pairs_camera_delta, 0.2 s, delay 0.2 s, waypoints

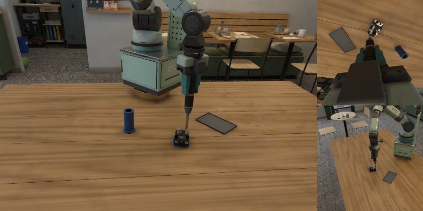R 109 -54 802, -3 89 46, -87 21 -45, 31. Camera 508, 3 -89 -45

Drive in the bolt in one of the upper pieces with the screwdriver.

position x=+1 y=+0 z=+0 rotation rx=+0.1 ry=+0.2 rz=+0.4 grip=-31
